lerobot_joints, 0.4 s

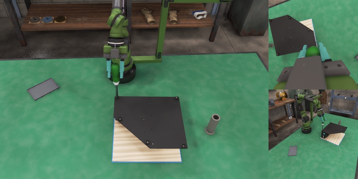R joints 2 -26 -3 126 -18 60 -14, 302 -34 287, 48 -5 -88, -10 -99 0, 40. Camera 1041 -29 1005, -67 7 -74, 8 100 3
{"j1.pos": 2.2, "j2.pos": -25.9, "j3.pos": -3.0, "j4.pos": 126.2, "j5.pos": -18.3, "j6.pos": 59.7, "j7.pos": -14.2, "grip.pos": 43}

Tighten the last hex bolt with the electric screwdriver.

{"j1.pos": 1.6, "j2.pos": -26.1, "j3.pos": -2.4, "j4.pos": 124.5, "j5.pos": -18.7, "j6.pos": 61.9, "j7.pos": -14.9, "grip.pos": 32}
